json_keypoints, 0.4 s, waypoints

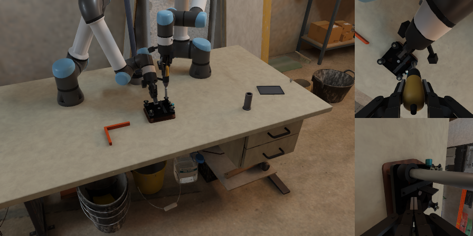R 343 -3 820, 72 -6 -69, 69 -5 73, 0. L 346 59 990, 0 0 -100, -64 77 0, 34. Camera 1672 -469 1715, -74 33 -59, 40 91 1
{"right": {"points": [255.9, 3.8, 902.7, 335.9, -2.4, 812.9, 349.6, -3.4, 827.4]}, "left": {"points": [345.5, 58.3, 1110.3, 328.1, 79.3, 990.3, 363.0, 37.8, 990.2]}}

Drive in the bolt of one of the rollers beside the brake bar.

{"right": {"points": [256.1, 3.1, 898.7, 335.1, -3.5, 808.1, 349.0, -4.5, 822.5]}, "left": {"points": [345.7, 58.1, 1105.5, 330.7, 75.9, 985.7, 359.3, 41.9, 985.3]}}
